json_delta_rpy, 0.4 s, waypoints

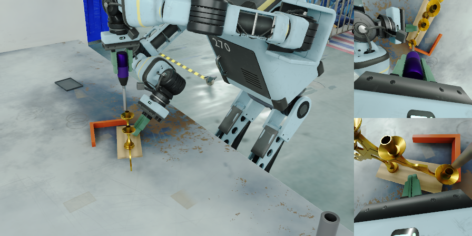R 514 9 781, 72 2 -69, 2 -100 0, 0. L 511 -63 982, 0 2 -100, 99 -17 0, 36. Base. Camera 1000 1012 1442, -48 -73 -48, -84 54 1

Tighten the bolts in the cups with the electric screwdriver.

{"right": {"position": {"x": -0.2, "y": -1.8, "z": -7.8}, "rotation": {"roll": 0.0, "pitch": 0.8, "yaw": 0.7}, "grip": 0.05}, "left": {"position": {"x": 0.6, "y": 0.0, "z": 0.6}, "grip": 0.00}}
